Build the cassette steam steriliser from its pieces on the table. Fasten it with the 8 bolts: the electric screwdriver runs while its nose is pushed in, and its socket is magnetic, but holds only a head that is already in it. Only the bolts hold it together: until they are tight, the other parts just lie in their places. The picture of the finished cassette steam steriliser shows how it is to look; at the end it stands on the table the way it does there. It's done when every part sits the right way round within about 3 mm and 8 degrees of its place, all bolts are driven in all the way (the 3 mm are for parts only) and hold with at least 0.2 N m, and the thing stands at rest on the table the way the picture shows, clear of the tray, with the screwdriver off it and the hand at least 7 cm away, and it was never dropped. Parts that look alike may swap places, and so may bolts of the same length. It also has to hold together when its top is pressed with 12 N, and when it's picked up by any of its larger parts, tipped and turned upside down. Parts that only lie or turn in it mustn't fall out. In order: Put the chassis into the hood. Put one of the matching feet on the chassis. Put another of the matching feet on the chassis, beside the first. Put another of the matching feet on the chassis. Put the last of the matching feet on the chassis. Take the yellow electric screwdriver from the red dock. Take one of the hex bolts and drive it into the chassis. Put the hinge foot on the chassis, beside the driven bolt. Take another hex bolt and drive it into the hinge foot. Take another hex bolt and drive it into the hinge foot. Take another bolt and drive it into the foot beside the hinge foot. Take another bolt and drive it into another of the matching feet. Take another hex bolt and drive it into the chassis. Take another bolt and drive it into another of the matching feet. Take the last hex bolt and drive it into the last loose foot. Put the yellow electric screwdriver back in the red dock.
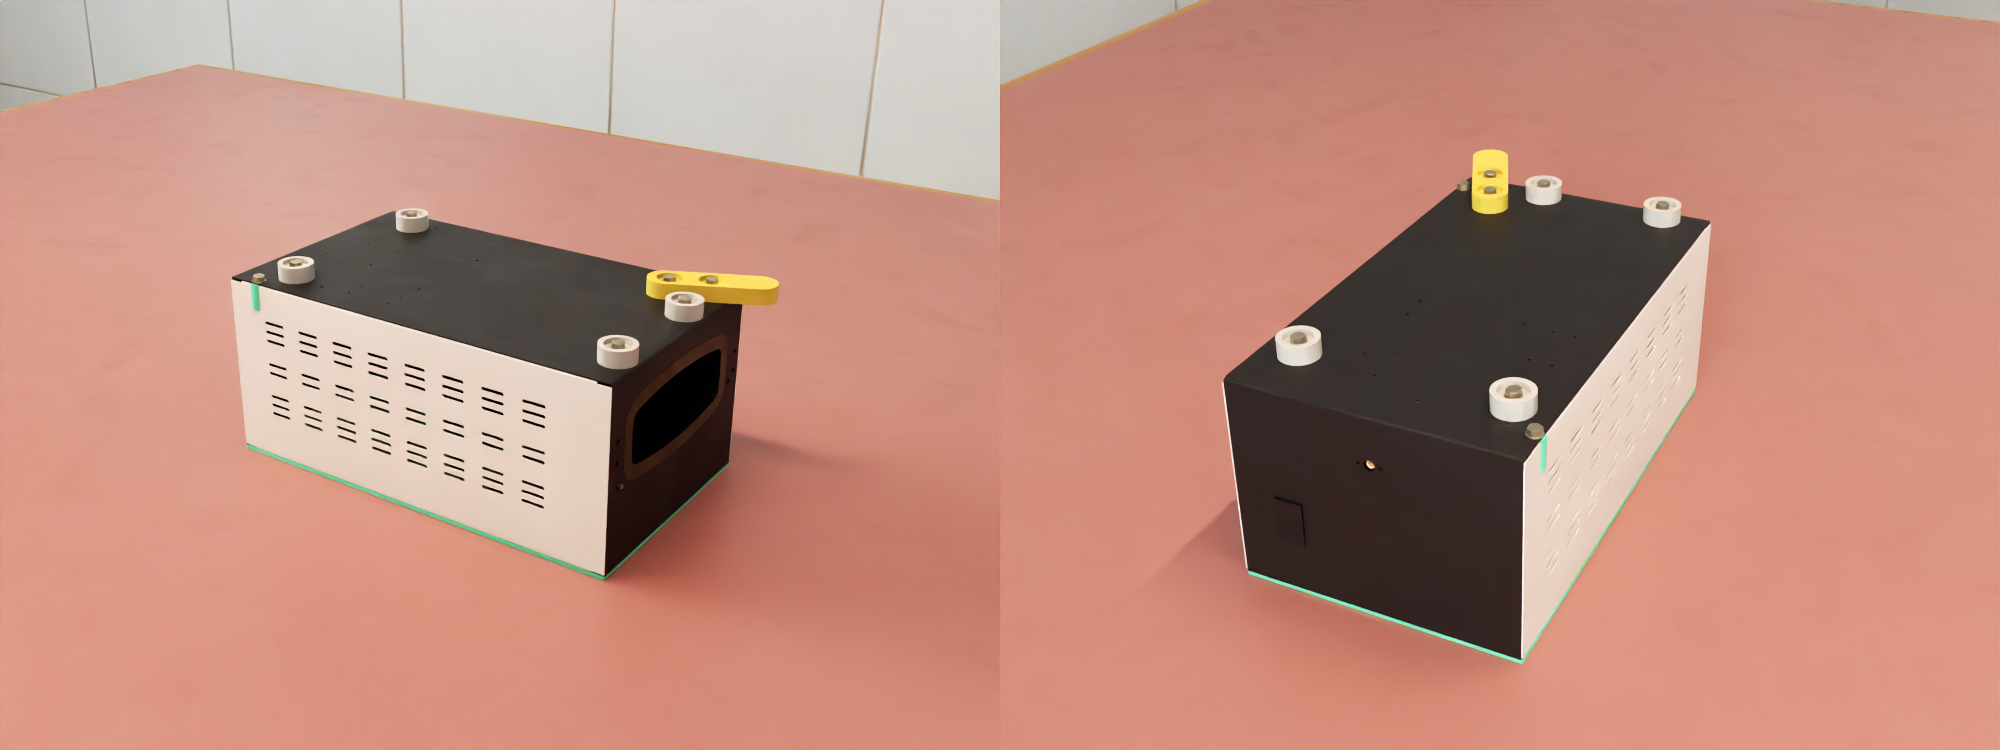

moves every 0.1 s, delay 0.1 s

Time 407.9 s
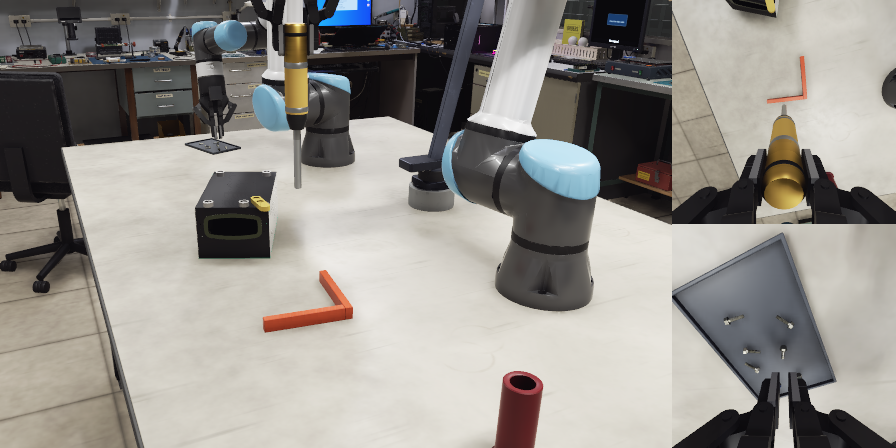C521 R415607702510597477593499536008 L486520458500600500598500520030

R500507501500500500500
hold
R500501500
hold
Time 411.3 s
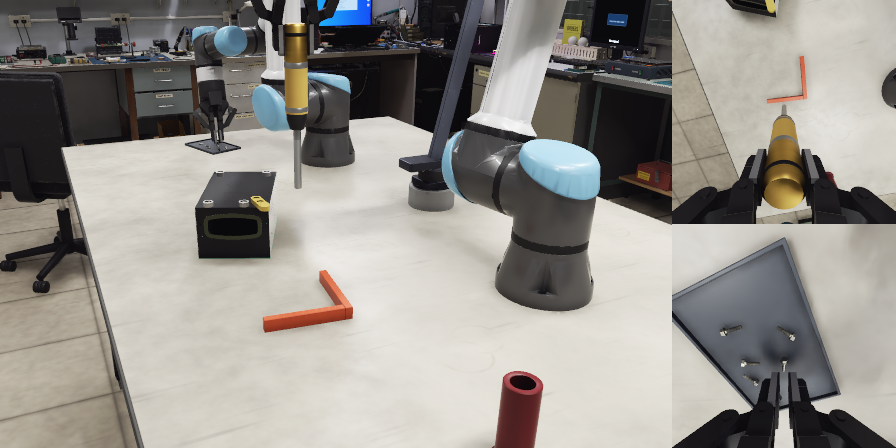C521 R415610703510597477593499536007 L486520458500600500598500520030

R500505500
R500503501
R500503500
R500503500
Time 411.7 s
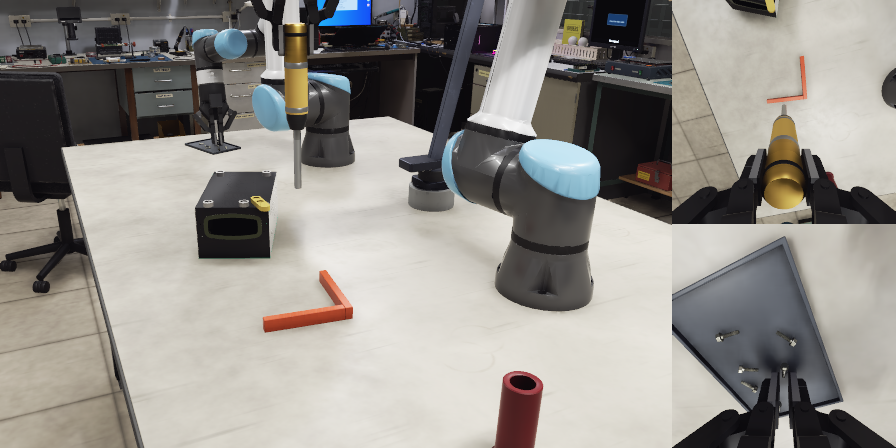C521 R415612703510597477593499536007 L486520458500600500598500520030

R500502500
R500500500
hold
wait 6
R500500500500500500493
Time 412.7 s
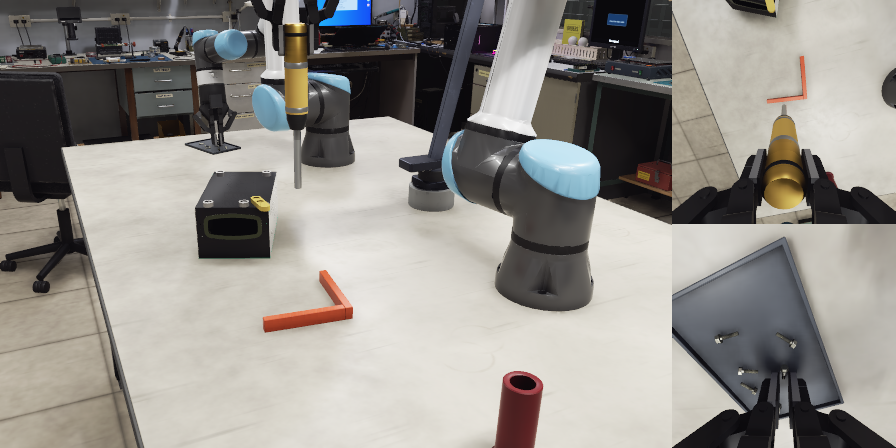C521 R415612703510597477593499536008 L486520458500600500598500520030

hold
hold
hold
hold
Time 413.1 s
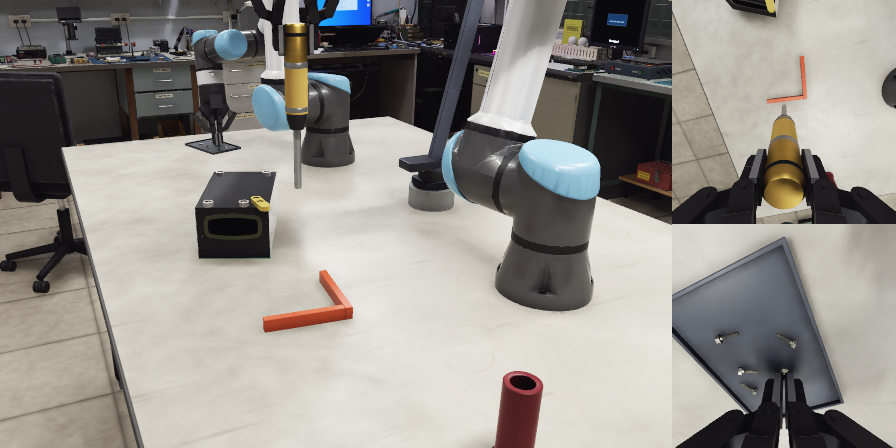C521 R415612703510597477593499536002 L486520458500600500598500520030

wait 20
R500499500
R500496500
R500491498501501499500
R501486492502503498500
R503482485503505496500
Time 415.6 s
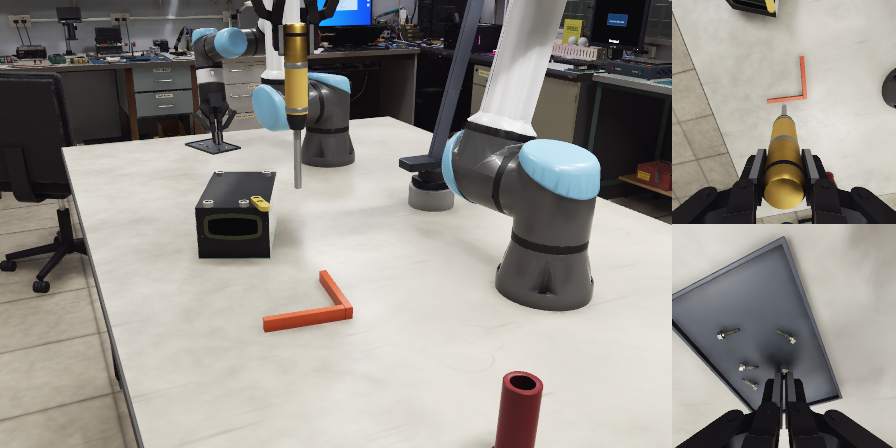C521 R415611703510597477594499535002 L486520458500600500598500520030

R505478476505508494500
R507476468507511492500
R509476460509514489500
R510478455510517488500
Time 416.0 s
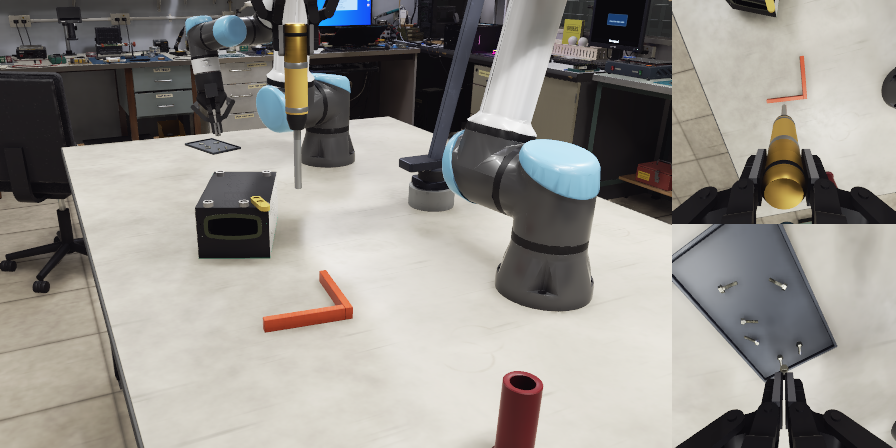C521 R417601693515598484597489523002 L486520458500600500598500520030

R510478452511518487500
R510479451510518487500
R510481451510518486500
R509482450510518486500
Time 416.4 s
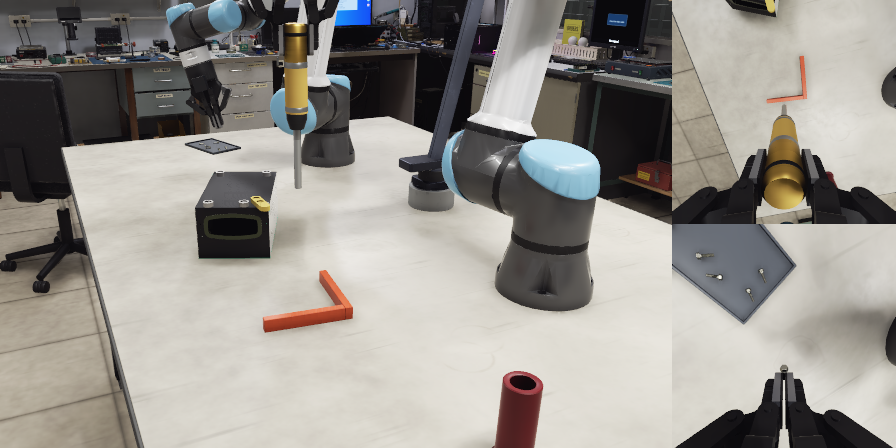C521 R421592673530595495595470494002 L486520458500600500598500520030

R509483449510519486500
R510484449511519486500 L499499502
R510486448511520486500 L498500507
R510487447510520486500 L495501515
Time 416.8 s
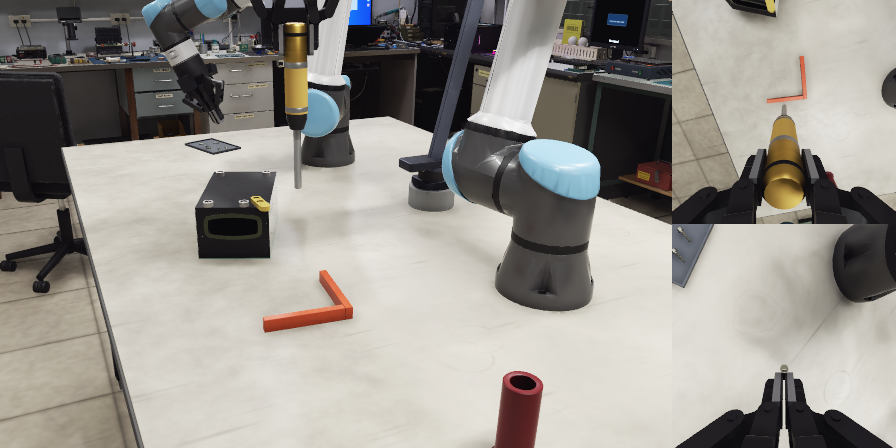C521 R425585654544590501585458467002 L486520458500600500598500520030

R510489448510519486500 L492501523
R511491446511520485500 L489502532500501500500
R511492447511520485500 L486504540
R510493446510520486500 L484504546501501501500
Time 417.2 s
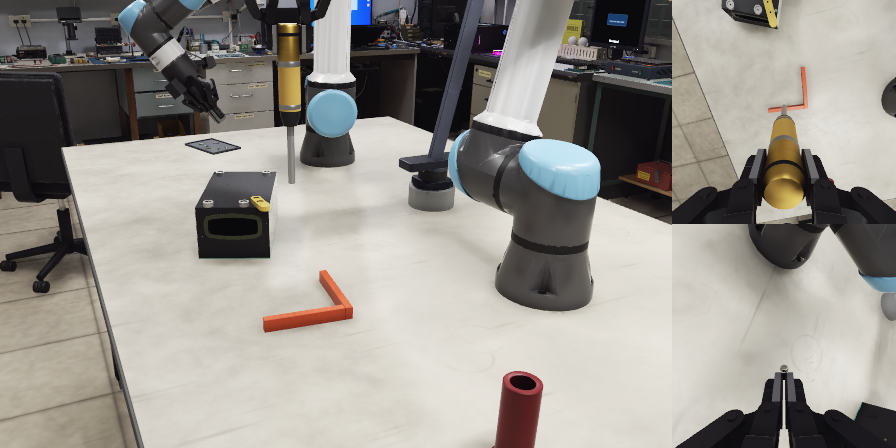C521 R429579632561579502563454438002 L484520466500600500598500519030

R510494446510521486500 L483504549501501501500
R510496446511521486500 L483505549
R509497445511521485500 L483505550501501500500
R509498445511521485500 L482505551
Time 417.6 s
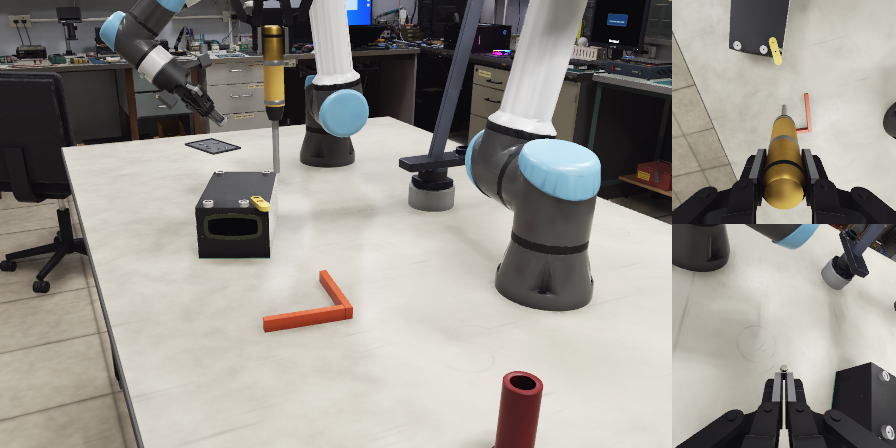C521 R434576609574567496533458416002 L477523486500600499598500518030

R509500444511521485500 L482504551501502500500
R509501445511520486500 L483504550
R509503445511521486500 L483504551501501501500
R509505447511521487500 L483505550501501501500
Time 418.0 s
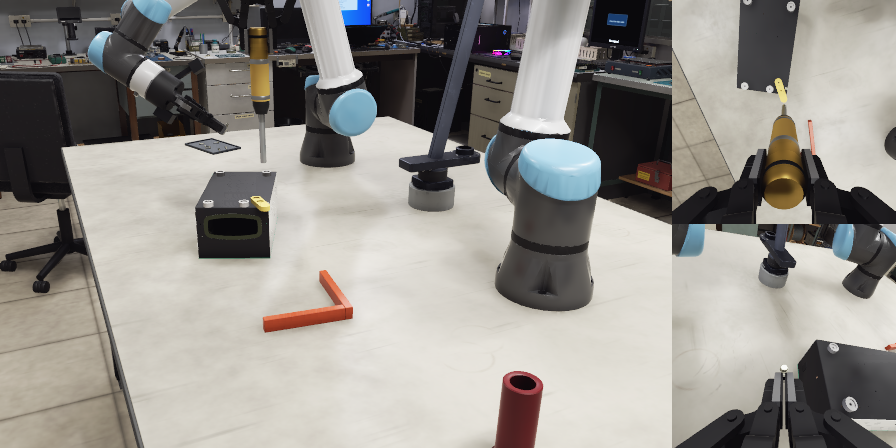C521 R439575582584551482495474404002 L468525511500600499599500516030

R510508450510519487500 L483505550
R511511454508517489500 L482505549501501500500
R512513462506514492500 L484505546
R514515471504510494500 L486507540501501500500
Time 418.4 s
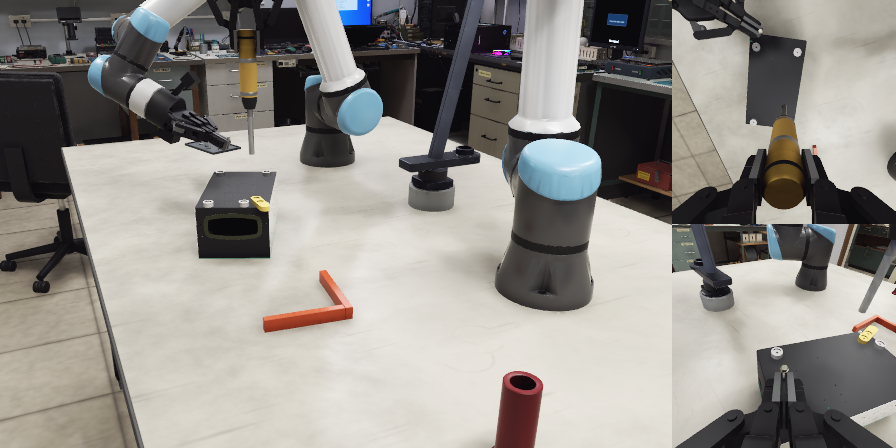C521 R443578560586540467467493406002 L461527532500600499599500514030

R515516480502506497500 L488509533
R513516488501503499500 L491510523
R510513493 L495509514
R508510496500501500500 L497509507
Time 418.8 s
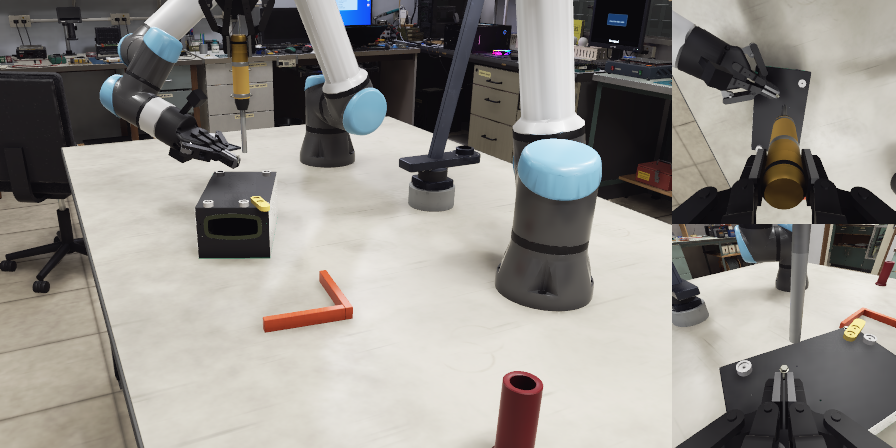C521 R450585551585537462459500409002 L456531547500600499599500514030

R504506498 L499506503
R502504499 L500504500
hold
hold
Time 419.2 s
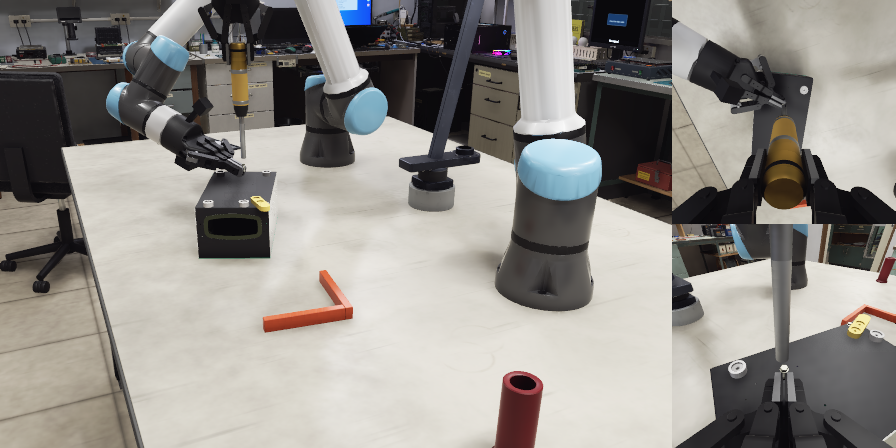C521 R452587550584537461458500409002 L455534549500600500599500514030

hold
hold
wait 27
L500501500
L500502500
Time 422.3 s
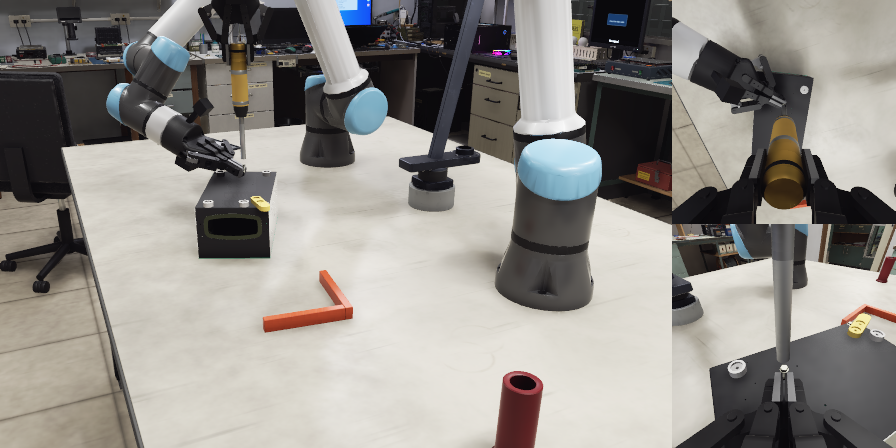C521 R452588550584537461458500409002 L455535549500600500599500514030

L500504500
L500504500
L500504499500498500500
L500504499500495500500
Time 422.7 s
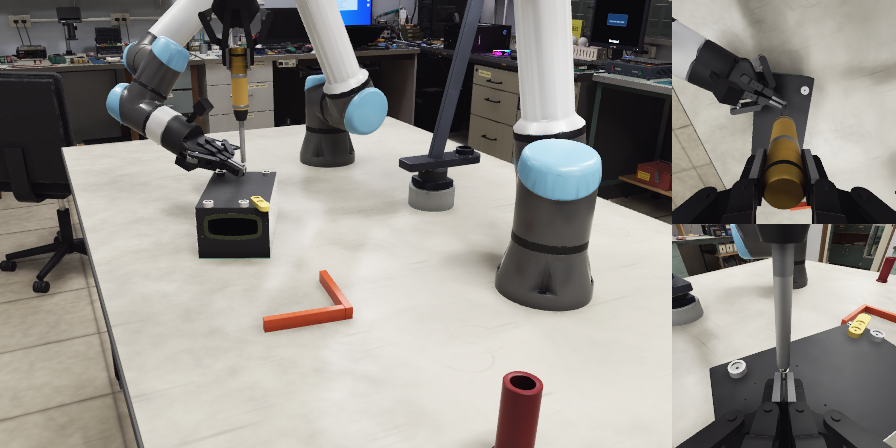C521 R452588550584537461458500409002 L455537549500600500599500514030

L500502500500488500500
L500501500500482500500
L500501500500478500500
R500499500 L500501500500476500500
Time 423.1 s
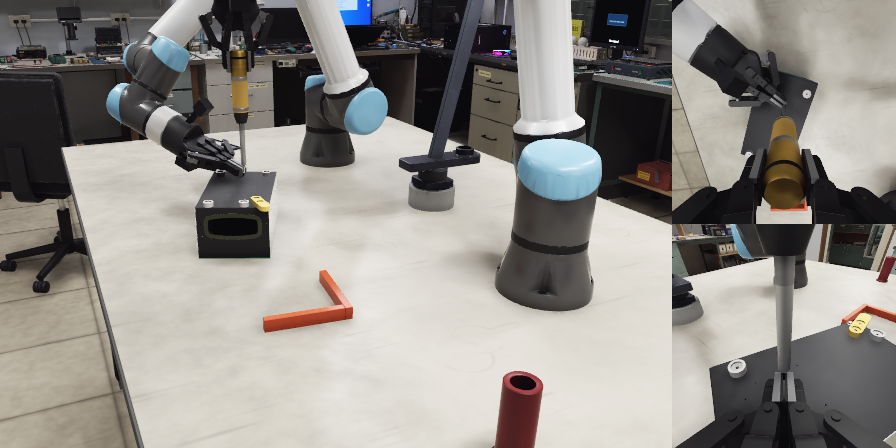C521 R452588550584537461458500409002 L455538548500600500594500534030

L500501500500475500500
L500501500500475500500
L501501500500475500500
L500501500500475500500
